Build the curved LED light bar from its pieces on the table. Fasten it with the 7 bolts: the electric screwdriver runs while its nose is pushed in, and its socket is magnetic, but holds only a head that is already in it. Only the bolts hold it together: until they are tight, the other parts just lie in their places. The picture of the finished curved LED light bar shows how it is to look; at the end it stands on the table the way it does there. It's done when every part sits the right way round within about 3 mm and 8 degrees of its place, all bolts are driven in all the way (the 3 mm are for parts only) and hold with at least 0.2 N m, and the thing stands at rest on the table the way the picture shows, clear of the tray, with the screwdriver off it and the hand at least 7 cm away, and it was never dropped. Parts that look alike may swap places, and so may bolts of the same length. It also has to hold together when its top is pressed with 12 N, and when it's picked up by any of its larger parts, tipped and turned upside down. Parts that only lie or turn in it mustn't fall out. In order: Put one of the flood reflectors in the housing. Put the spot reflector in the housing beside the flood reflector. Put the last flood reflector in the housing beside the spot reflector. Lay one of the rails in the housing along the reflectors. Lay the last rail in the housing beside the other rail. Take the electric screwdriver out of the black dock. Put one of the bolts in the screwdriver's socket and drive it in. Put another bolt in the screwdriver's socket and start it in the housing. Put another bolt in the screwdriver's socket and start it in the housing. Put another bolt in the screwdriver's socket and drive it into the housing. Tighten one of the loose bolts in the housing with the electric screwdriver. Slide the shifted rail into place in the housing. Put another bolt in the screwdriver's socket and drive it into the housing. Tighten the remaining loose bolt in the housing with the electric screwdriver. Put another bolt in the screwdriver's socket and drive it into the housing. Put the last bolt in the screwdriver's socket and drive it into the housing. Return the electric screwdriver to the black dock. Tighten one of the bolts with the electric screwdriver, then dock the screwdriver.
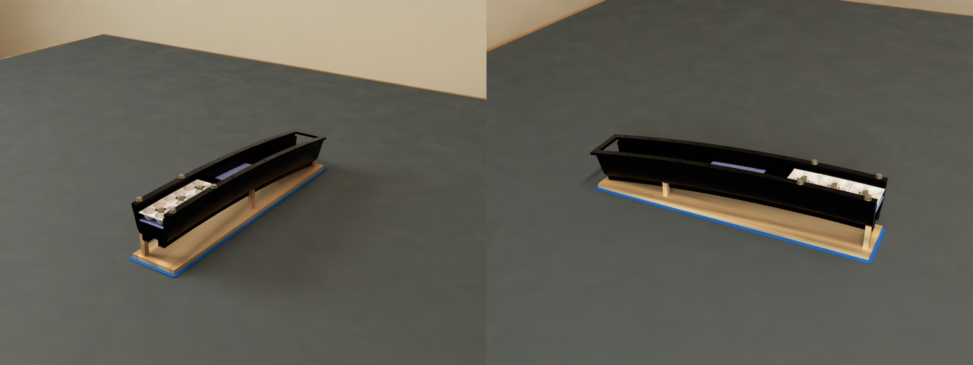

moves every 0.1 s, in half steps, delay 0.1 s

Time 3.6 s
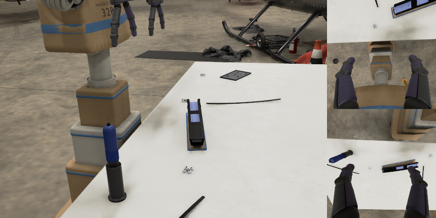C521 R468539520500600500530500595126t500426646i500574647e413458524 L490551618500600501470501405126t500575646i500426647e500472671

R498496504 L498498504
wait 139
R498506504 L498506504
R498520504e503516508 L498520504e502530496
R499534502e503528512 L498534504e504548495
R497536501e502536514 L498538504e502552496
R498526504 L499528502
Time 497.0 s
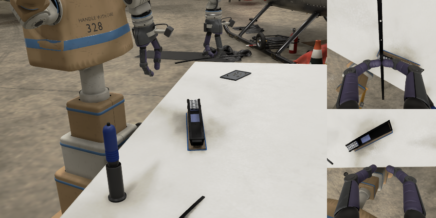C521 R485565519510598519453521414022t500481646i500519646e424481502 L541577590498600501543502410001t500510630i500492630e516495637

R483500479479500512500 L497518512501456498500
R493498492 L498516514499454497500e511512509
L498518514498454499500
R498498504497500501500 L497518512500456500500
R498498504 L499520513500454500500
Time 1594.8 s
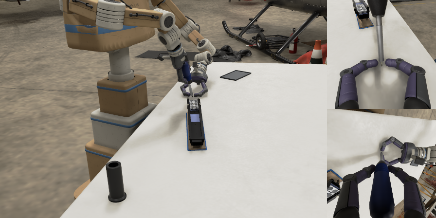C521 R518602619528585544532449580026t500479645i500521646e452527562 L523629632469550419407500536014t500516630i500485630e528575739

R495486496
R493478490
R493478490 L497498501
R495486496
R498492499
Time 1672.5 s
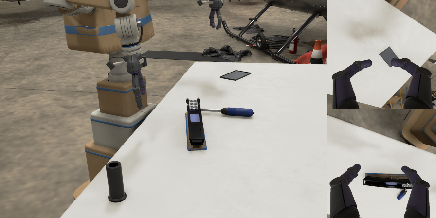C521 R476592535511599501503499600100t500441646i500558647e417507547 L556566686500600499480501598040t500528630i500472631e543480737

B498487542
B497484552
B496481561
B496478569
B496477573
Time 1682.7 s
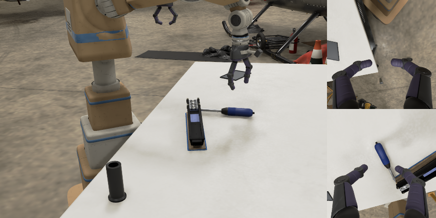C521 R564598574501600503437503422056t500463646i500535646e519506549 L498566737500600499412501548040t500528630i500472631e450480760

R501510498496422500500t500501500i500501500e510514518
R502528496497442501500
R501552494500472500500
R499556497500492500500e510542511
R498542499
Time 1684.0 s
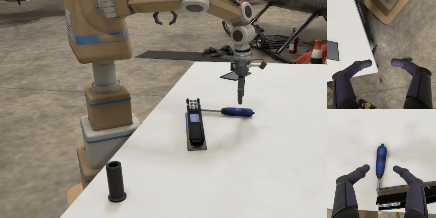C521 R565611573500600501474501404055t500464646i500536646e522515552 L498566737500600499412501548040t500528630i500472631e450481760

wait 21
R495502502t500501500i500499500
R488526503t500504500i500493500e502526501
R480552504t500508499i500488498 Le505502498
R483556503t500500501i500501500e503540503
R492540503t500498501i500504501 Le507496499
R494538499e504532511
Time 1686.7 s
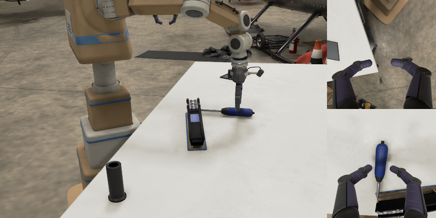C521 R563619574500600501474501404043t500469646i500528645e522520552 L498565737501600499412501548040t500528630i500472631e449481760

R501526503t500499500
R494522499i500501500
hold
hold
hold
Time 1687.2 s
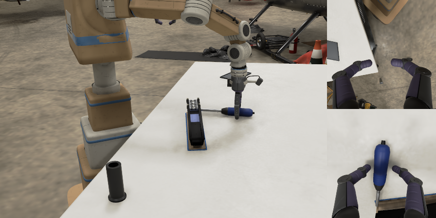C521 R562626574500600501474501404052t500466646i500534647e522525553 L498566737500600499412501548040t500528630i500472631e449482760

hold
hold
hold
hold
R498498499
hold
R497498501
hold
R497498501
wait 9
Rt500502500i500499500
R497494501t500503499i500496499
R497488501499498497500t500507498i500490498
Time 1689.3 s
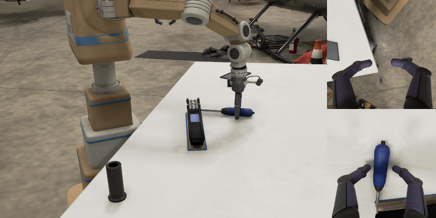C521 R562627574500600501474501404051t500466646i500534647e522525553 L498566737500600499412501548040t500528630i500472631e450482760

R499488502t500500499i500499500
R497492501t500498501
Rt500497501
hold
hold
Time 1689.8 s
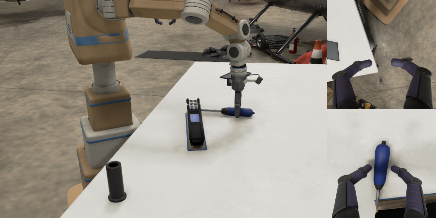C521 R562626574501600501474501403047t500468646i500531646e522524552 L498566737500600499412501548040t500528630i500472631e450482760

hold
R497496501
hold
hold
R498496499
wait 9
Rt500501500
Rt500508499i500489498
Rt500517496i500475493
Rt500526491i500463485
Rt500518494i500475491
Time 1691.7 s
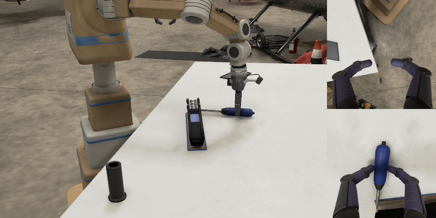C521 R562625574501600501474501403027t500476645i500519644e522524552 L498566737500600499412501548040t500528630i500472631e450482760

Rt500513497i500485496
Rt500514496
Rt500522491i500473488
Rt500525489i500468484
Rt500526489i500466483
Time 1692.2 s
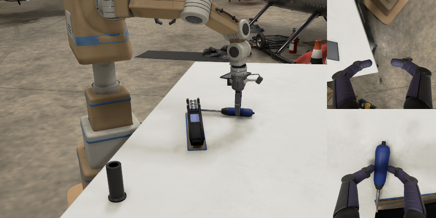C521 R562625574501600501474501403026t500477645i500520645e522524552 L498566737500600499412501548040t500528630i500472631e450482760

hold
hold
Ri500465483
hold
hold
hold
Ri500465482
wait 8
R498496499
R498492499
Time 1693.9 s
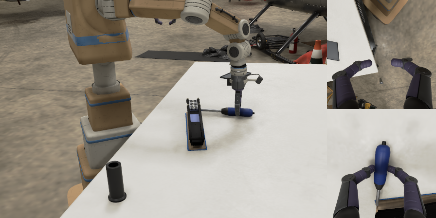C521 R562625574501600501474501403026t500478645i500520645e522524552 L498566737500600499412501548040t500528630i500472631e450482760

R501484498
R505476498502502501500
R509466500
R508460501t500524490
R506452501
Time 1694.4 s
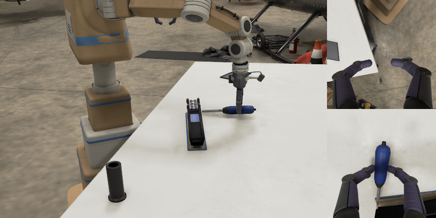C521 R564622573500600502473502404026t500478645i500520645e522522552 L498566737500600499412501548040t500528630i500472631e450482760

R503440499499500502500
R500428500
R497426501
R496430500
R494428499
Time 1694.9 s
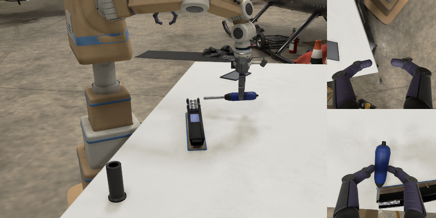C521 R565607573500600501473501404026t500478645i500520645e521515551 L498566737500600499412501548040t500528630i500472631e449482760

R496430500
R497434503
R497442503
R497458503
R497472501
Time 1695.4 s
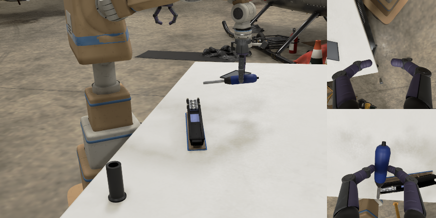C521 R565590573500600501473501404026t500478645i500520645e519505550 L498566737500600499412501548040t500528630i500472631e450482760

R497484501
hold
hold
hold
hold
Ri500464481
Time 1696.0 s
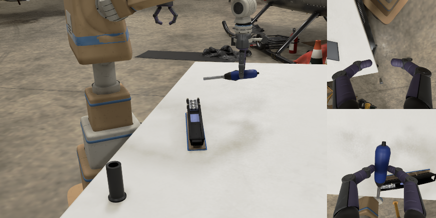C521 R565588573500600501473501404026t500478645i500520645e519505550 L498566737500600499412501548040t500528630i500472631e449482760

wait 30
Ri500464480
hold
hold
hold
hold
hold
R494494504500508500500e503492508
R491492509500518500500
R487488518500532500500e502486510
R485486524500544500500
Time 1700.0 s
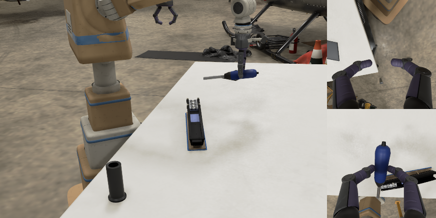C521 R565588574500600501468501405026t500478645i500520645e519504550 L498565737500600499412501548040t500528630i500472631e450481760

R484482530500552500500e502486514
R481484533500556500500
R479484532500558500500e502482516
R480484530500558500500
R479482532500558500500
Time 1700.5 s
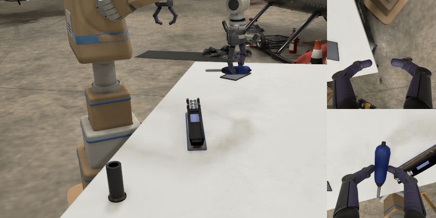C521 R561585581500600501430501429026t500478645i500520645e519500551 L498566737500600499412501548040t500528630i500472631e450481760

R481484533499556502500e505490518
R481486533501556503500e503484521
R481486531502558501500
R478486529500558500500e502488516
R480484530500558500500t500524491
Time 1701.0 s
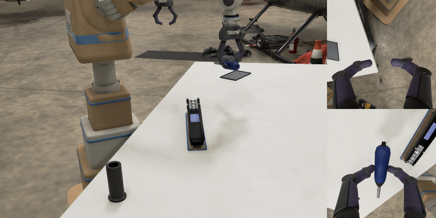C521 R557582590500600501404500473026t500478645i500520645e519497554 L498566737500600499412501548040t500528630i500472631e450481760

R481486531500556500500
R481486531502558501500t500524490e502490521
R480486530502558501500e501482522
R480482530500556500500
R480482530500558500500e503490523
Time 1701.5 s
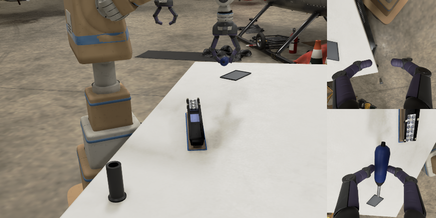C521 R552580598500600500403500524026t500477646i500520645e519494558 L498566737500600499412501548040t500528630i500472631e450481760

R481486531500558500500e502486525
R481486531500558500500
R479486532502558501500
R479488528502556501500e501490522
R480486528500556500500
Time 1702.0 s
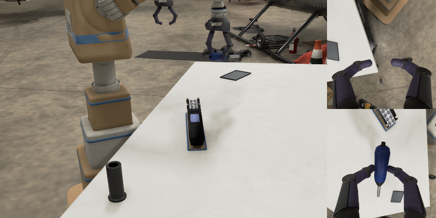C521 R548577606500600500428500570026t500477646i500520645e520492562 L498566737500600499412501548040t500528630i500472631e450481760

R482484529500558500500e499488526
R481484531500558500500
R483484532500558500500e498486528
R485484533502556501500
R485484533504556500500
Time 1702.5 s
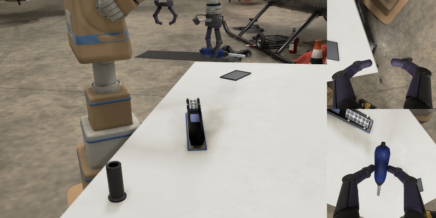C521 R544574614499600499471500596026t500477646i500520645e519488568 L498566737500600499412501548040t500528630i500472631e450481760

R486486531507554499500e502500510
R490488526516546498500
R492488523525540498500
R493488521529534498500
R493488521529534500500
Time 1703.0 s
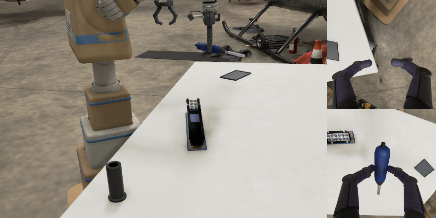C521 R542571622501599512518488598026t500477646i500519645e519490563 L498566737500600499412501548040t500528630i500472631e450481760

R494488524530534502500
R496488524530534502500
R497486525531534503500
R497488525531532505500
R497488525532532508500
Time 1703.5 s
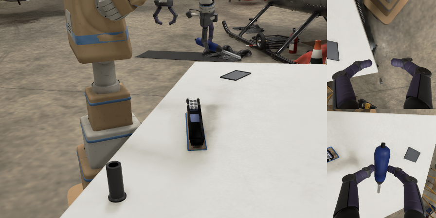C521 R542569629506594534544467583025t500477646i500519645e518496553 L498566737500600499412501548040t500528630i500472631e450481760

R498490523533530510500
R498488523532530512500i500465481
R497488525532528512500
R497488527533528515500
R497488525533528515500
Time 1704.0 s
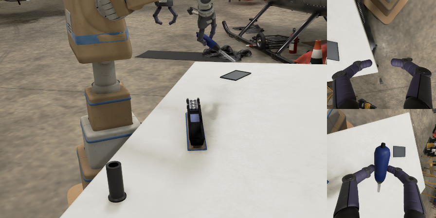C521 R542567636510582556568453556025t500477646i500519645e516504544 L498566737500600499412501548040t500528630i500472631e450481760

R497488525532526517500
R497490525534524518500
R496490524533524519500
R496490524533522519500
R495490526535520520500
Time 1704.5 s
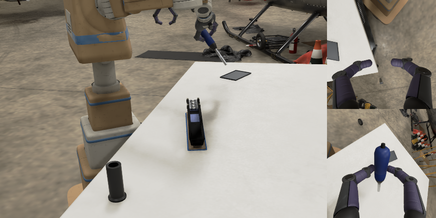C521 R542565643514565575585453524025t500477646i500519645e514513538 L498566737500600499412501548040t500528630i500472631e450481760

R495492526534520522500
R497492525536518523500
R497492527535516525500e499532497
R497490527535514525500
R494488528535514525500
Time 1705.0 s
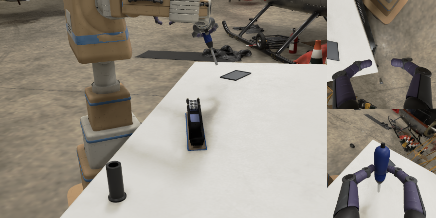C521 R542563650517543589595469497025t500477646i500519645e512522535 L498566737500600499412501548040t500528630i500472631e450481760

R495488526535512525500
R496490524531508523500
R498492519525506518500
R497494512517504512500
hold
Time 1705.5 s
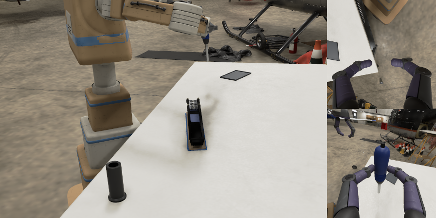C521 R542561656519521596598493482025t500477646i500519645e512531536 L498566737500600499412501548040t500528630i500472631e449482760

hold
R497496501
Rt500525489
hold
hold
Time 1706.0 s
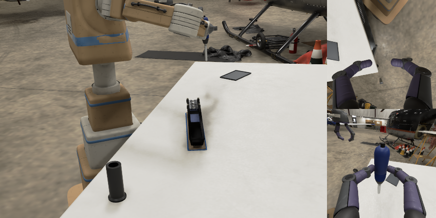C521 R542561657519519596598496481025t500478646i500519645e513532537 L498566737500600499412501548040t500528630i500472631e449482760

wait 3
B497497498
B491489492
B482479485
B474470478
B468464473
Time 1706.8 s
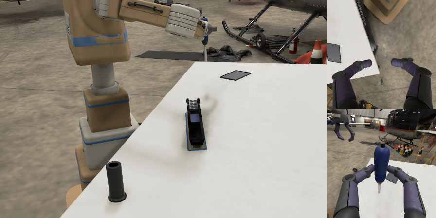C521 R540561650522519596598495479025t500478646i500519645e508532529 L498566731500600498413501550040t500528630i500472631e450482754

B465459470
B465459470
Ri500466481 B468463472
B473469477
B481477484
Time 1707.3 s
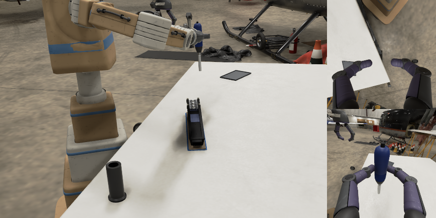C521 R529561613531518593595496469025t500478646i500519645e486532498 L496565698500600499419501558040t500528630i500472631e450482727

B489487491
B494493494
B492487491
B486477485
B480467479
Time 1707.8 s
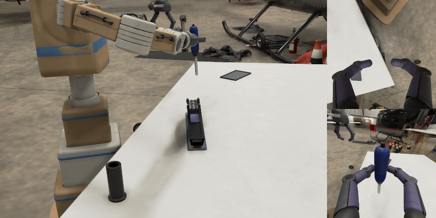C521 R525561599535519592594495465025t500478646i500519645e473532482 L495566686500600498422501562040t500528630i500472631e450482712

B475459473
B472456471
B472456471
B474459473
B478465476
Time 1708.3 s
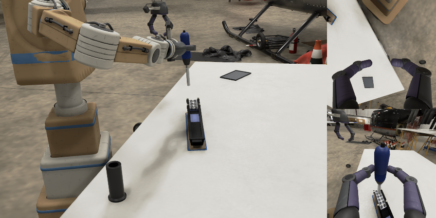C521 R513561566543518588590496457025t500478646i500519645e455532458 L491565655500600499427501569040t500528630i500472631e450482690

B484474483
B491485490
B496492495
B495487492
B490476485
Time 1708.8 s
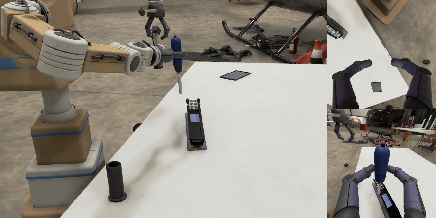C521 R506561549548519586588496452025t500478646i500519645e442532444 L489566638500600499431501573040t500528630i500472631e450482675

B485464478
B482457474
B480452471
B479452470
B480453471
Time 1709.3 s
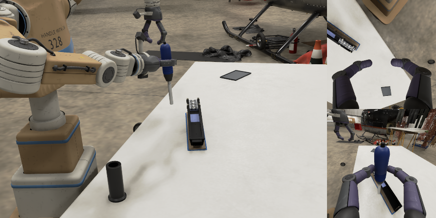C521 R496561521555518582583496445025t500478646i500519645e423532421 L486565612500600499437501578040t500528630i500472631e450482651

B484461476
B487469481
B492482489
B497490494
B497488493
